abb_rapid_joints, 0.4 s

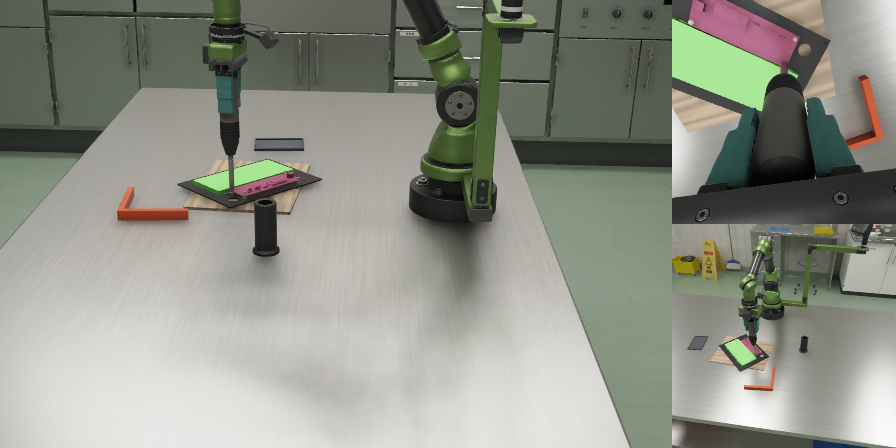R joints 1 21 -2 90 -23 82 -18, 436 -17 194, 1 1 -100, 15 99 1, 37. Camera 156 1829 712, 4 -92 -38, -100 -4 1
MoveAbsJ [1.0,20.6,-1.7,90.1,-22.6,81.6,-17.7], vmax, fine, tool0;
g_MoveTo 37.4;

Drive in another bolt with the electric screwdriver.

MoveAbsJ [1.1,20.7,-1.7,90.5,-22.3,81.0,-17.6], vmax, fine, tool0;
g_MoveTo 28.3;
